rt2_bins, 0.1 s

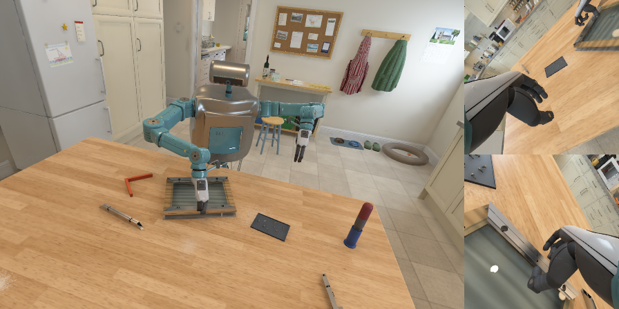R 658 -216 808, -17 -5 -98, 98 -3 -17, 27, tips 16 17 106, 17 75 107, 7 43 72. L 528 270 953, 1 0 -100, -91 42 0, 30, tips 15 -25 124, 24 -69 126, 6 -69 125. Base. Camera 1419 -347 1501, -83 27 -48, 25 96 10

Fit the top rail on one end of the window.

0 128 128 134 128 128 128 188 128 128 128 128 128 128 128 128 129 128 128 128 128 128 128 176 128 128 128 128 128 128 128 128 128 128 128 128
